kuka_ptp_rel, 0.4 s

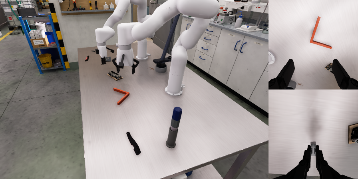R joints 48 11 -31 134 10 37 3, 483 -201 71, 0 1 -100, -12 99 1, 11. L joints 28 -23 -17 145 -8 58 -104, 399 271 191, 0 0 -100, 87 -50 0, 89. Camera 621 1123 645, -26 -79 -56, -95 31 0

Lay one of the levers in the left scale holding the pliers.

R: PTP_REL {A1 0.15, A2 -1.28, A3 0.02, A4 -0.03, A5 1.97, A6 0.51, A7 3.94}
R: GRIP(0.0)
